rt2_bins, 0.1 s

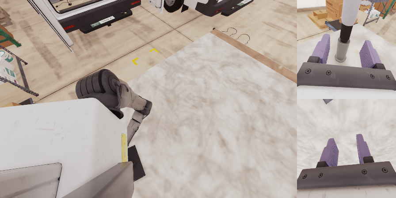R 470 -301 1192, -1 0 -100, -71 71 1, 40. L -193 77 897, -97 24 -5, 24 97 0, 64. Base. Camera 168 60 1578, 5 42 -91, 99 -12 0

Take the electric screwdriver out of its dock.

0 128 128 128 128 128 128 146 119 130 127 127 127 128 81 128 128 128
